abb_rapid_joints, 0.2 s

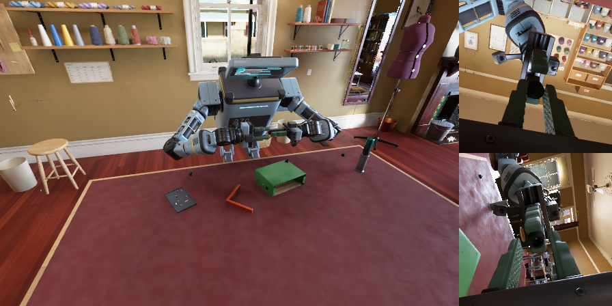R joints 73 42 -41 122 -63 39 -134, 438 -27 273, 3 100 -1, 1 1 100, 34. L joints 80 41 -50 119 -56 36 -51, 439 3 273, -3 -100 0, 100 -3 0, 20. Torso joints 356. Base. Camera 1260 -399 688, -84 20 -51, 23 97 0
T_ROB_R: MoveAbsJ [72.5,42.2,-40.7,122.0,-63.1,39.2,-134.1], vmax, fine, tool0;
T_ROB_R: g_MoveTo 33.9;
T_ROB_L: MoveAbsJ [79.9,41.3,-49.9,118.6,-55.6,36.0,-51.0], vmax, fine, tool0;
T_ROB_L: g_MoveTo 20.4;
Set_torso [355.9];
Set_base [0.0,0.0,0.0];

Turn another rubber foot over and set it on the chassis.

T_ROB_R: MoveAbsJ [73.1,41.5,-41.6,122.0,-64.2,38.6,-133.1], vmax, fine, tool0;
T_ROB_L: g_MoveTo 16.5;
Set_base [0.0,-0.2,0.0];
